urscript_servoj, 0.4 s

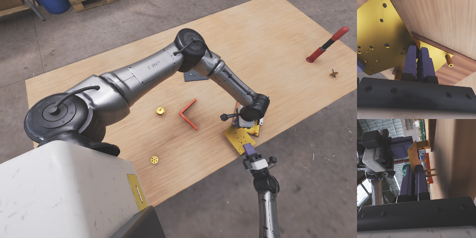R joints 37 22 -66 68 -23 41 -28, 533 11 39, 18 98 1, 0 1 -100, 3. L joints 79 26 -107 83 83 -67 28, 557 126 59, -1 0 -100, 53 85 0, 6. Torso joints 338. Base. Head 62 68. Camera 186 50 702, 17 33 -93, 88 -47 0
servoj([0.6460, 0.3860, -1.1563, 1.1920, -0.3940, 0.7105, -0.4961]) # right
rq_move(247) # right
servoj([1.3844, 0.4469, -1.8740, 1.4433, 1.4479, -1.1751, 0.4869]) # left
rq_move(238) # left
set_torso([0.338])
set_base([0.000, 0.000, 0.0000])
set_head([1.0854, 1.1868])

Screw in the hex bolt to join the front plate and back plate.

servoj([0.6457, 0.3812, -1.1576, 1.1817, -0.3949, 0.7142, -0.4972]) # right
rq_move(254) # right
servoj([1.4074, 0.4374, -1.9219, 1.4419, 1.4692, -1.1400, -0.4585]) # left
rq_move(239) # left
set_torso([0.341])
set_base([0.000, 0.000, 0.0001])
